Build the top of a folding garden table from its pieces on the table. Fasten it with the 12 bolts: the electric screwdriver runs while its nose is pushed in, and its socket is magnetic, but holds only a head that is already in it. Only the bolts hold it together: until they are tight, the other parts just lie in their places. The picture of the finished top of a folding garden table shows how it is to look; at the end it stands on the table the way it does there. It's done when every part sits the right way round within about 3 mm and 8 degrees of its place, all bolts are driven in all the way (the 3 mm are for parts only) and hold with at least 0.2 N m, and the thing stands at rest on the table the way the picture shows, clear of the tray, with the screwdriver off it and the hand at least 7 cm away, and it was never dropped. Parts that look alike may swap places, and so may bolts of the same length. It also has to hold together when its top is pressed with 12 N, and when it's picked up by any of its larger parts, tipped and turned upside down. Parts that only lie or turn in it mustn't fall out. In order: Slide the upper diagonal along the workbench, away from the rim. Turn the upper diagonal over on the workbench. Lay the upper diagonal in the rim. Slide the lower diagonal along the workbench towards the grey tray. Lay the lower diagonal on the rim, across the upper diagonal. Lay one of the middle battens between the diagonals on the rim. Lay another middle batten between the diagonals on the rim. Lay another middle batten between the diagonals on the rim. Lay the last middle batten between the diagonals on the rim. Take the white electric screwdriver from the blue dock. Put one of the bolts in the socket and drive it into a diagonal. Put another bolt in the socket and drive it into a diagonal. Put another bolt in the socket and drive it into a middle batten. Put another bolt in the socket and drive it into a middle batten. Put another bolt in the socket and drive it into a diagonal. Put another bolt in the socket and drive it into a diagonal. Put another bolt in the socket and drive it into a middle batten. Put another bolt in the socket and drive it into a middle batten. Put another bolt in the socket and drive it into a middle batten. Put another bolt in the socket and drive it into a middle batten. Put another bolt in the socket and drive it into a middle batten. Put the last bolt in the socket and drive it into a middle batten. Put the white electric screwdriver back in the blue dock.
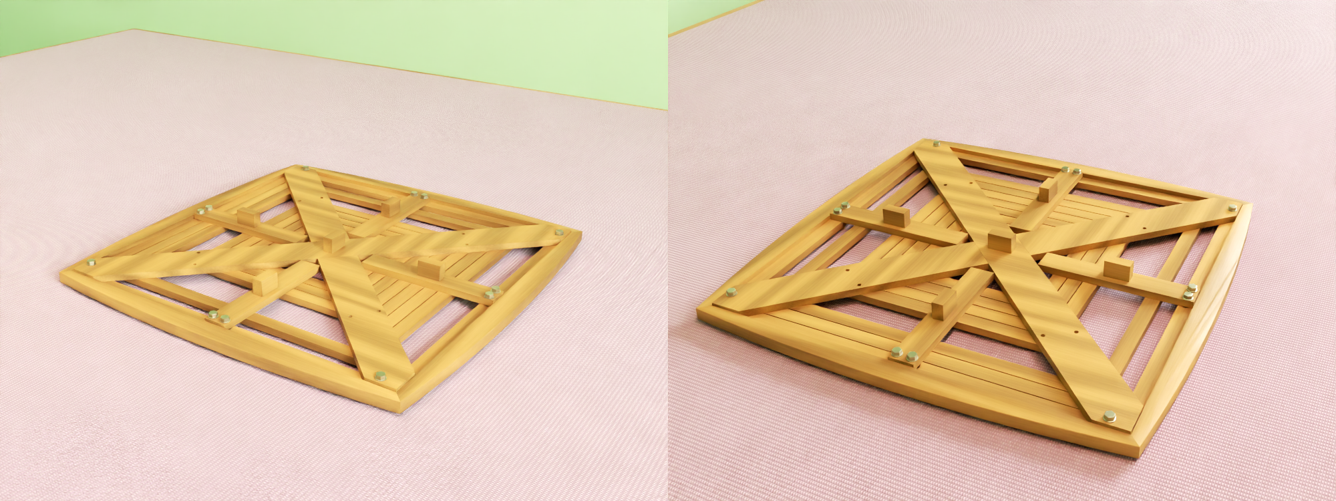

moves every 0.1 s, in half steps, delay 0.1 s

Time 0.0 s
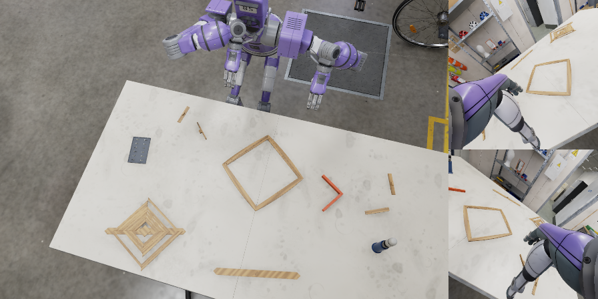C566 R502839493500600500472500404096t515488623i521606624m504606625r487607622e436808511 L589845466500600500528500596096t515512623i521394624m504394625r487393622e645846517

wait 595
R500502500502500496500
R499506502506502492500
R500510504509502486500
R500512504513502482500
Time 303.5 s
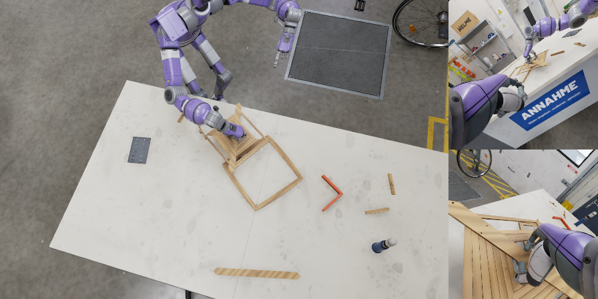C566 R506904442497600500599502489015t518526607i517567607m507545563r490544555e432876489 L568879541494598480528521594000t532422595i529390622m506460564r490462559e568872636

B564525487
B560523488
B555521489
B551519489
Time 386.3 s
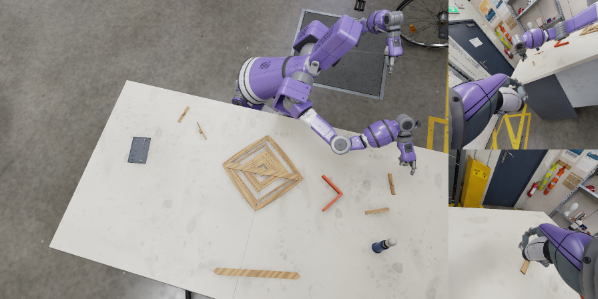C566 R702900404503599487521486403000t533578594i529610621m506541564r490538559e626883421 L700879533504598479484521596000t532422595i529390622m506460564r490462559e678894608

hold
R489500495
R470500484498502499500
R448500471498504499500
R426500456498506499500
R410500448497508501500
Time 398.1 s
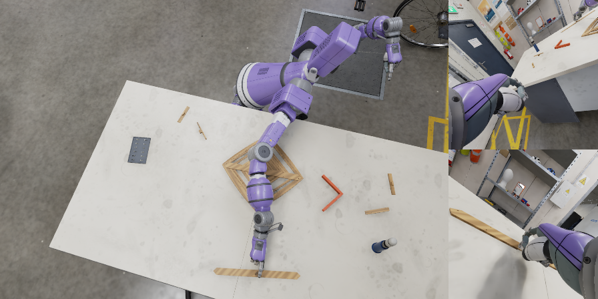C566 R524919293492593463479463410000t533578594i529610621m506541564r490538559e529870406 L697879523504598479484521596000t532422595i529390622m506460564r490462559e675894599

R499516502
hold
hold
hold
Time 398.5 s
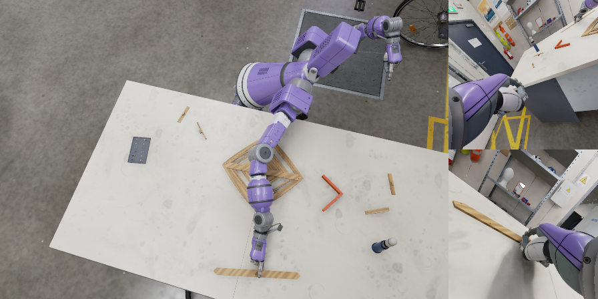C566 R524922293492593463479463410000t533578594i529610621m506541564r490538559e529870406 L697879523504598479484521596000t532422595i529390622m506460564r490462559e675894599

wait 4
B499501500
hold
B498501500
B498501500
B497501500
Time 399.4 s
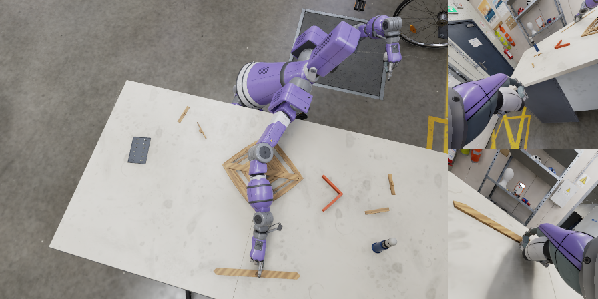C566 R524921294492593463479463410000t533578594i529610621m506541564r490538559e529870407 L697879524504598479484521596000t532422595i529390622m506460564r490462559e675894599

B496501500
B496502500
R500500500 B496502500
B496503500
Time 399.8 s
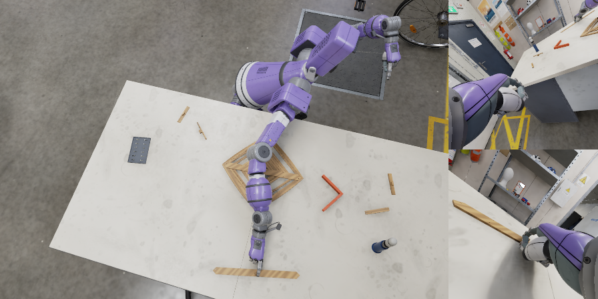C566 R523922295492593463479463410000t533578594i529610621m506541564r490538559e527870408 L695879525504598479484521596000t532422595i529390622m506460564r490462559e674894601

B495503500
B494503500
B494503500
B494503500
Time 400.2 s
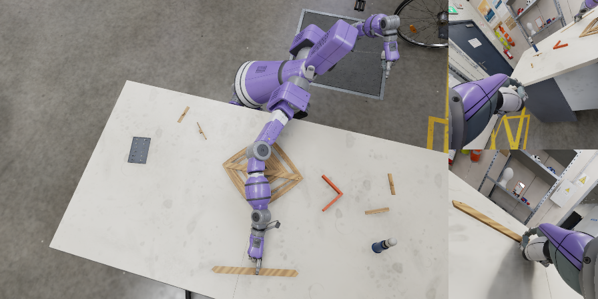C566 R521921297492593463479463410000t533578594i529610621m506541564r490538559e526870410 L694879527504598479484521596000t532422595i529390622m506460564r490462559e672894603

B493503500
B492503500
B492504500
B492504500
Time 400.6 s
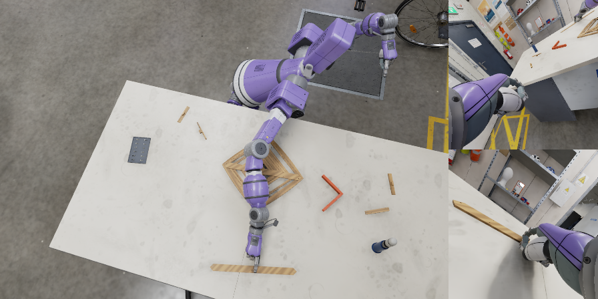C566 R519922299492593463479463410000t533578594i529610621m506541564r490538559e524870413 L692879529504598479484521596000t532422595i529390622m506460564r490462559e670894605

B492505500
B491505500
B490505500
B490505500
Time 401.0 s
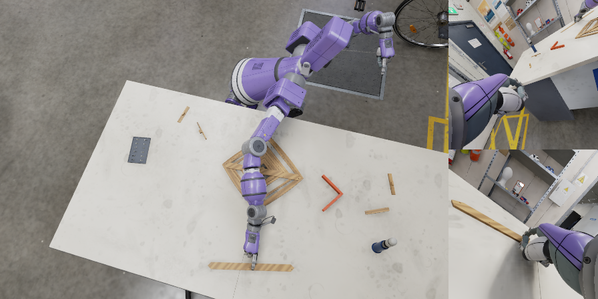C566 R517922303492593463479463410000t533578594i529610621m506541564r490538559e521870416 L689879533504598479484521596000t532422595i529390622m506460564r490462559e667894608

B490505500
B490505499
B489505499
B488506500
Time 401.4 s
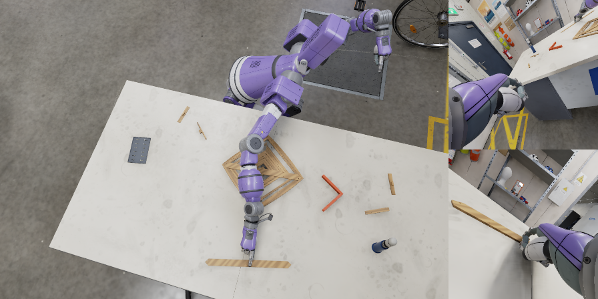C566 R513922306492593463479463410000t533578594i529610621m506541564r490538559e518870420 L686879536504598479484521596000t532422595i529390622m506460564r490462559e664894612

B488506500
B488506500
B488506500
B487506500
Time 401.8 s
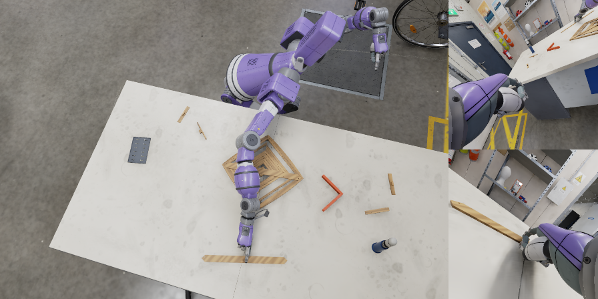C566 R509922310492593463479463410000t533578594i529610621m506541564r490538559e514870424 L682879540504598479484521596000t532422595i529390622m506460564r490462559e660894616

B487506500
B487507500
B487507500
B486507500
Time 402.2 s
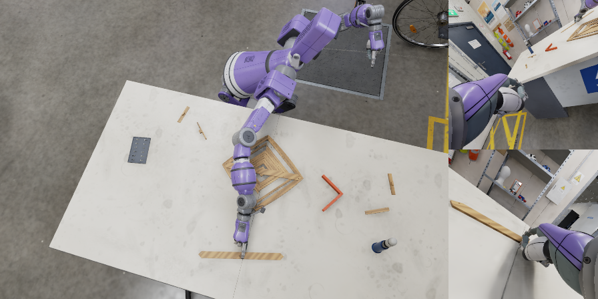C566 R505922315492593464479463410000t533578594i529610621m506541564r490538559e510870428 L678879545504598479484521596000t532422595i529390622m506460564r490462559e656894621

B486507500
B486507500
B485507500
B485507500
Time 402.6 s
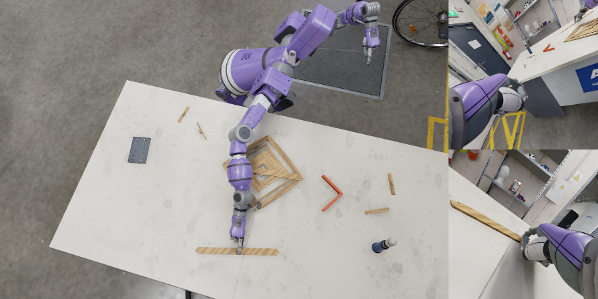C566 R501922320492593463479463410000t533578594i529610621m506541564r490538559e505870433 L674879550504598479484521596000t532422595i529390622m506460564r490462559e652894626

B485508500
B485508500
B485508500
B484508500
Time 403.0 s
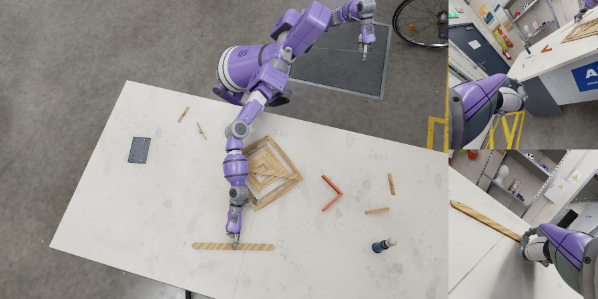C566 R497921325492593463479463410000t533578594i529610621m506541564r490538559e501870439 L669879555504598479484521596000t532422595i529390622m506460564r490462559e647894631

B484508499
B484508499
B484508500
B484508500
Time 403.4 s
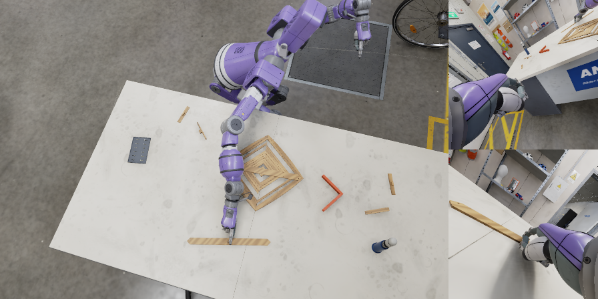C566 R491922331492593463479463410000t533578594i529610621m506541564r490538559e496870445 L664879561504598479484521596000t532422595i529390622m506460564r490462559e643894637

B484508500
B483508500
B483508500
B484508500
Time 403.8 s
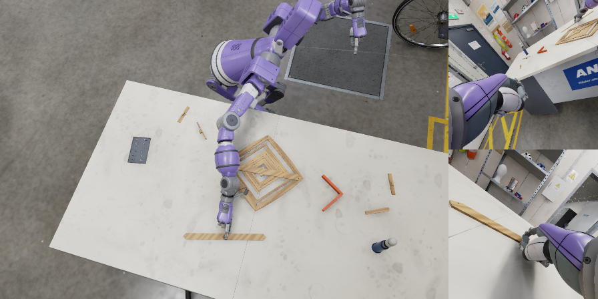C566 R486921337492593463479463410000t533578594i529610621m506541564r490538559e491870450 L660879566504598479484521596000t532422595i529390622m506460564r490462559e637894642

B484508500
B484508500
B483508500
B483509500
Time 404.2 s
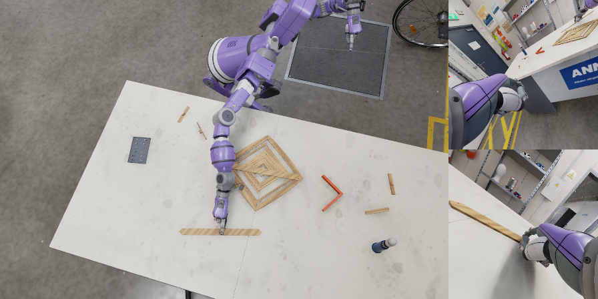C566 R481922342492593463479463410000t533578594i529610621m506541564r490538559e486870456 L655879572504598479484521596000t532422595i529390622m506460564r490462559e633894648

B483509500
B483509500
B483508500
B483508500
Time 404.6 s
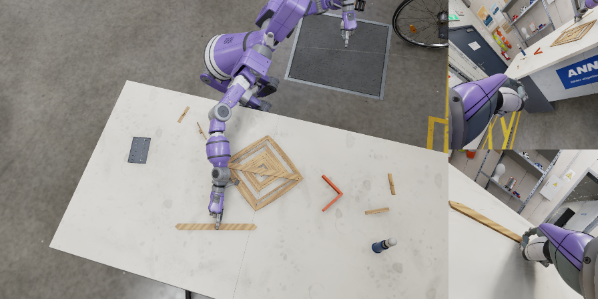C566 R477921348492593463479462410000t533578594i529610621m506541564r490538559e482870461 L650879578504598479484521596000t532422595i529390622m506460564r490462559e629894653

B484508499
B484508499
B484508500
B483508500
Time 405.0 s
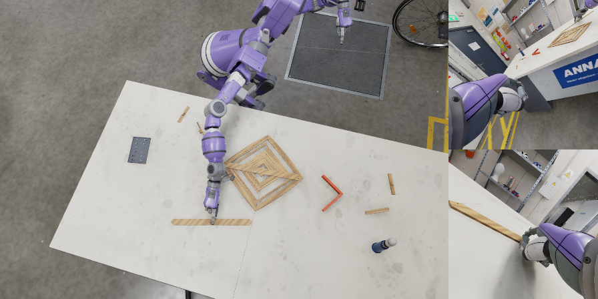C566 R471922354492593463479463410000t533578594i529610621m506541564r490538559e476870468 L645879584504598479485521597000t532422595i529390622m506460564r490462559e623894660

B483508500
B484508500
B485508500
B485508500
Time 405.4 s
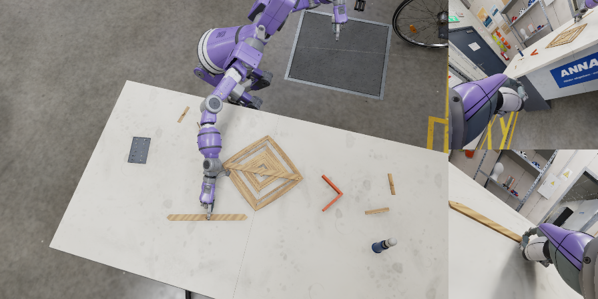C566 R466922359492593463479463410000t533578594i529610621m506541564r490538559e472870472 L640879589504598479484521597000t532422595i529390622m506460564r490462559e619894664

B484508500
B484508500
B485508500
B485508500
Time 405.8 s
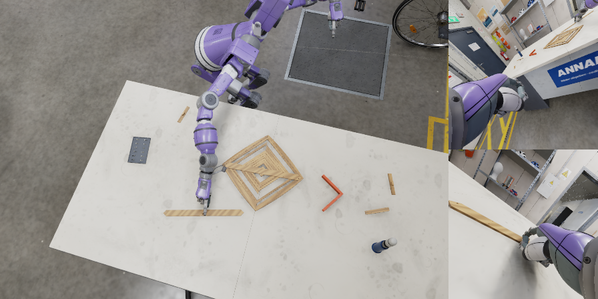C566 R461922366492593463479463410000t533578594i529610621m506541564r490538559e466870479 L635879595504598479485521597000t532422595i529390622m506460564r490462559e613894671

B485507500
B485507500
B486507500
B486507500
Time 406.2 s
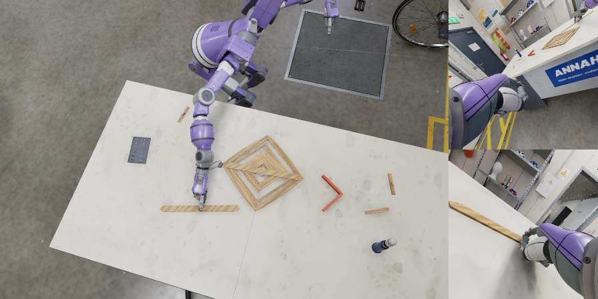C566 R457922370492593463479463410000t533578594i529610621m506541564r490538559e463870483 L631879600504598479485521597000t532422595i529390622m506460564r490462559e610894675

B486507500
B487507500
B487507499
B487506499
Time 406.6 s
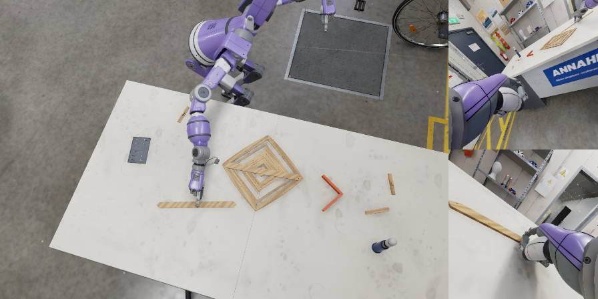C566 R453922376492593463479463410000t533578594i529610621m506541564r490538559e457870489 L626879605504598479485521597000t532422595i529390622m506460564r490462559e605894681

B487506500
B488506500
B488506500
B489506500
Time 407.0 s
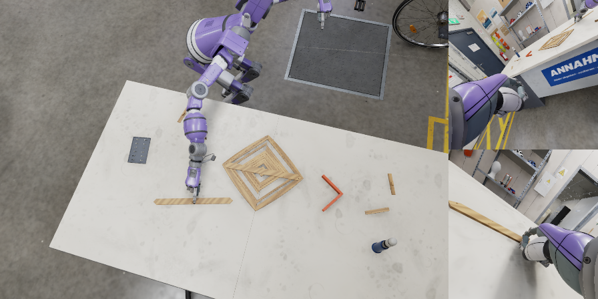C566 R449922380492593464479463410000t533578594i529610621m506541564r490538559e454870493 L623879609504598479485521597000t532422595i529390622m506460564r490462559e602894684

B489505500
B489505500
B489505500
B490505500
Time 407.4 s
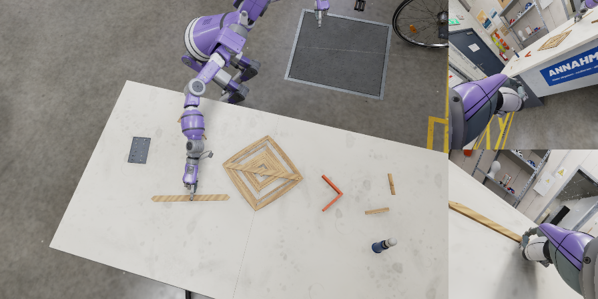C566 R446922384491593464479463410000t533578594i529610621m506541564r490538559e451870496 L619879613504598479485521597000t532422595i529390622m506460564r490462559e598894688

B491505500
B491505500
B491505500
B491504500
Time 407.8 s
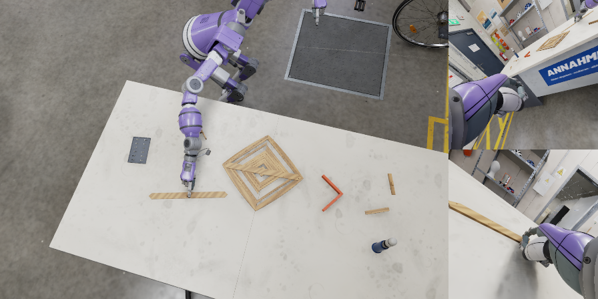C566 R442922388492593464479463410000t533578594i529610621m506541564r490538559e447870501 L616879617504598479485521597000t532422595i529390622m506460564r490462559e595894692

B492504500
B493504500
B493504500
B493503500
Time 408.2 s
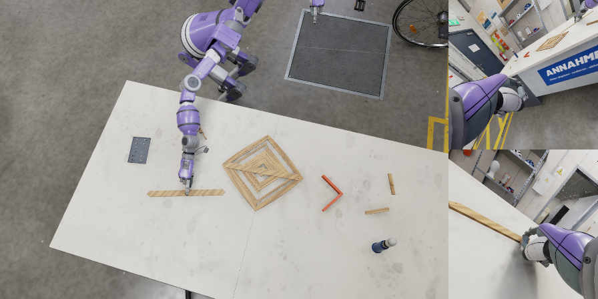C566 R440922390492593464479463410000t533578594i529610621m506541564r490538559e445870504 L614879619504598479485521597000t532422595i529390622m506460564r490462559e592894695

B494503500
B494503500
B495503500
B495502500
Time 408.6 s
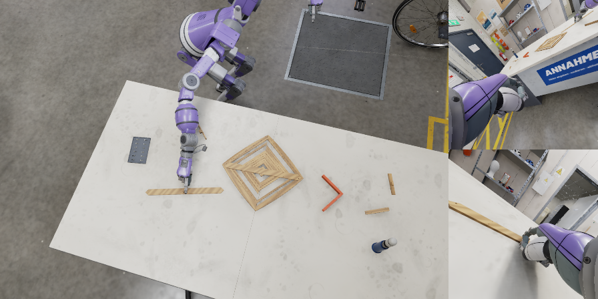C566 R438922392492593464479463410000t533578594i529610621m506541564r490538559e444870505 L612879621504598479485521597000t532422595i529390622m506460564r490462559e591894697

B496502500
B496502500
B496502500
hold
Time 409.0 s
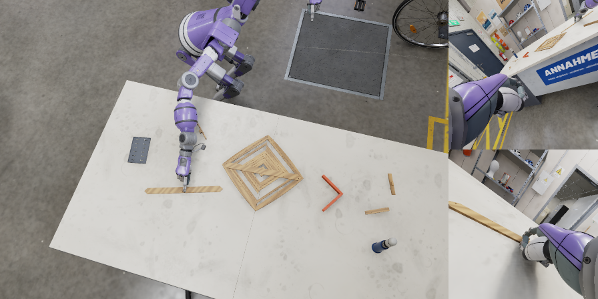C566 R437921394492593463479463410000t533578594i529610621m506541564r490538559e442870507 L611879623504598479485521597000t532422595i529390622m506460564r490462559e589894699

B498501500
B498501500
hold
B499501500
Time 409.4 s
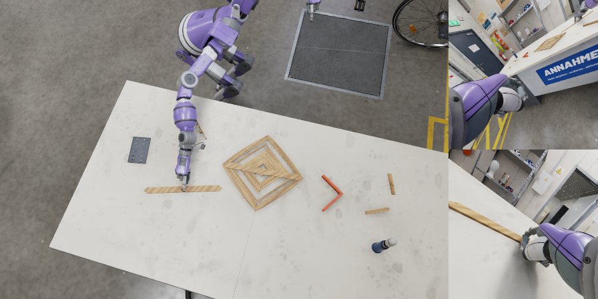C566 R436922395492593464479463410000t533578594i529610621m506541564r490538559e442870508 L610879624504598479485521597000t532422595i529390622m506460564r490462559e589894699

hold
hold
hold
hold
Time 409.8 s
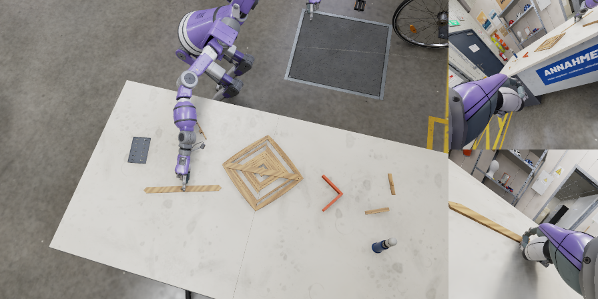C566 R436922395492593464479463410000t533578594i529610621m506541564r490538559e442870508 L610879624504598479485521597000t532422595i529390622m506460564r490462559e589894700

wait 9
R501490498
R504474497
R504458497
R503450499
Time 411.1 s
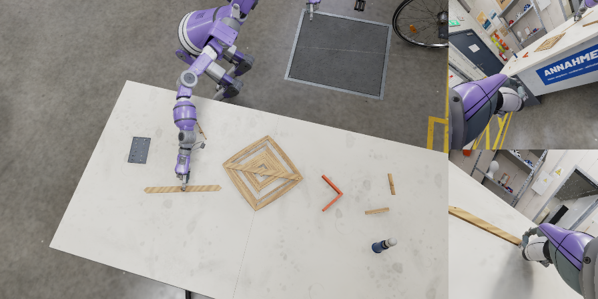C566 R437917395492593463479463410000t533578594i529610621m506541564r490538559e441869508 L610879624504598479485521597000t532422595i529390622m506460564r490462559e589894700

R500460500
hold
R500496500
hold
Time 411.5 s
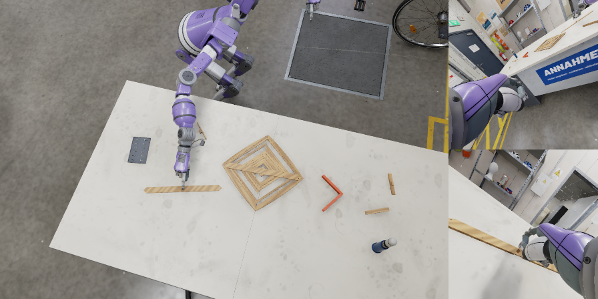C566 R437912395492593464479463410000t533578594i529610621m506541564r490538559e441868509 L610879624504598479485521597000t532422595i529390622m506460564r490462559e589894700

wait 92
R500496500
R498478499
R498462499
R498452499
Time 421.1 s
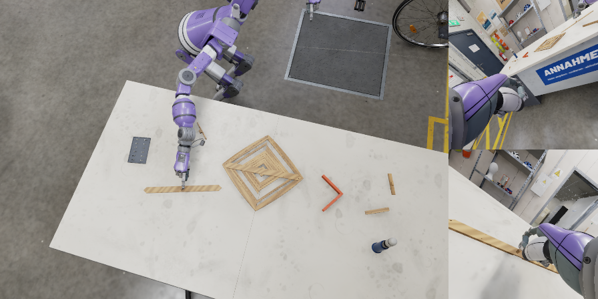C566 R436909395491593464479463410000t533578594i529610621m506541564r490538559e441867509 L610879624504598479485521597000t532422595i529390622m506460564r490462559e589894700

R498458499
R498474499
hold
R500500500
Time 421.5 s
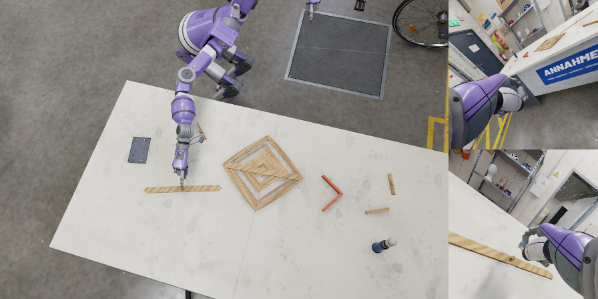C566 R436902395492593464479463410000t533578594i529610621m506541564r490538559e441866509 L610879624504598479485521597000t532422595i529390622m506460564r490462559e589894700

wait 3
Rt499498502i499500500
Rt499485515i496499501m500500501
Rt494456530i492497502m500501505r500500502
Rt489430529i489496502m501500506r500501505
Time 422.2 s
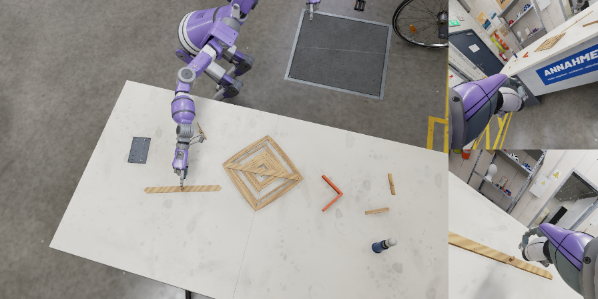C566 R436902395492593464479463410000t532575598i527610621m506541565r490538559e441866509 L610879624504598479485521597000t532422595i529390622m506460564r490462559e589894700

Rt487434516i491496502m500502508
Rt487452501m500502505r500502504
Rt492473495m500502504r500502503
hold
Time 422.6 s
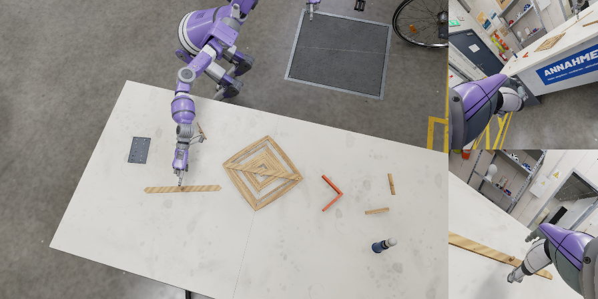C566 R436902395492593464479463410058t519502627i516606624m506542573r490539564e441866509 L610879624504598479485521597000t532422595i529390622m506460564r490462559e589894700

hold
hold
hold
R500496500t500499500
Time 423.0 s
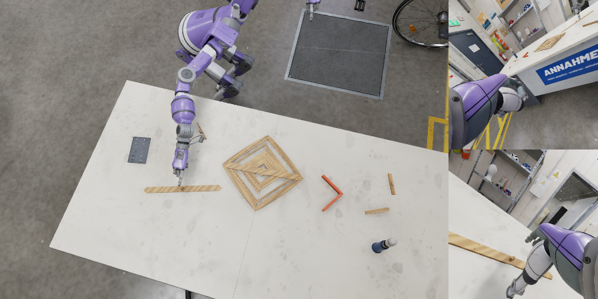C566 R436902395492593464479463410071t515488623i516605624m506543575r490540566e441866509 L610879624504598479485521597000t532422595i529390622m506460564r490462559e589894700

R500490500
R500490500
hold
hold
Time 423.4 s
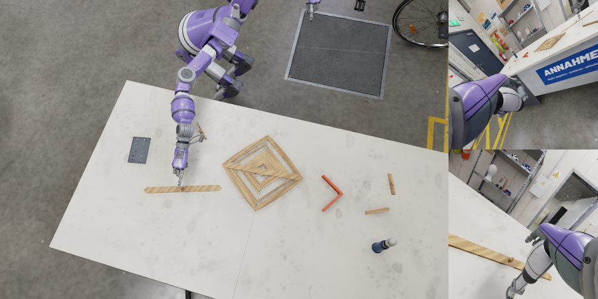C566 R436900395492593464479463410072t515487623i516605624m506543575r490540566e441866509 L610879624504598479485521597000t532422595i529390622m506460564r490462559e589894700

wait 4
R502492501 L500492500
R502480501e497480501 L497480501e496480500
R500468500e496462500 L497468501e492466503
R497460501e496452500 L497458501e488456503
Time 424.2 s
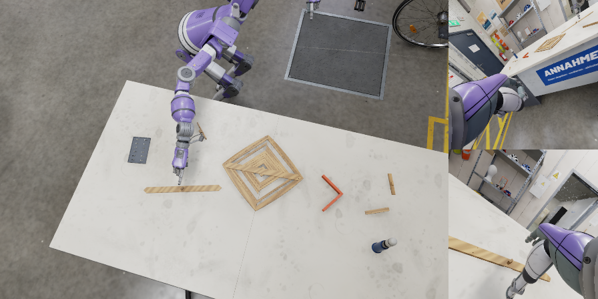C566 R436896395492593463479463410072t515487623i516605624m506543575r490541566e440862509 L610874624504598479485521597000t532422595i529390622m506460564r490462559e588890700

R500452500e496446500 L500452500e488448501
R500442500e494438499 L500442500e488438501
R500436500e494432499 L500434500499500497500e487432498
R500432500499500497500e491430500 L500430500e486428498
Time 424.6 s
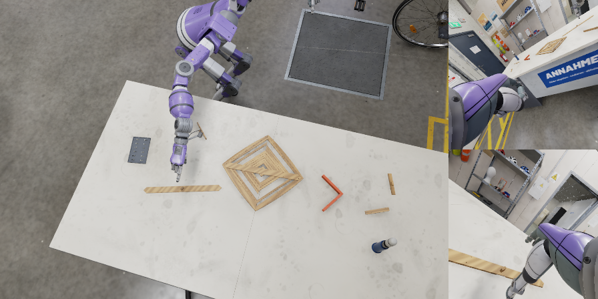C566 R436886395492593463479462410072t515487623i516605624m506543575r490541566e440853509 L609864624504598479485521597000t532422595i529390622m506460564r490462559e587881700

R501428498e492428498 L500428500500500500500e485426495
R501426498500500500500e490424498 L502426501e483422494
R501426498e488426497 L500428500e482426491
R501426498e484426497 L501428498e480426491
